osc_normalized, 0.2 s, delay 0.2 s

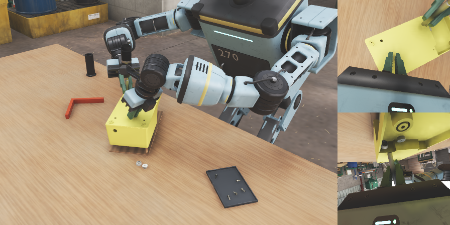R 548 -150 153, 44 77 -47, -87 49 -3, 11. L 612 -46 126, 1 -51 -86, -100 0 -1, 8. Base. Camera 1160 668 656, -61 -61 -51, -71 70 0

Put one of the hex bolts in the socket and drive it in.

[-0.013, 0.005, 0.000, 0.002, -0.001, 0.201, 1.00, 0.000, 0.000, 0.000, 0.000, 0.000, 0.000, 0.83, 0.000, 0.000, 0.000]
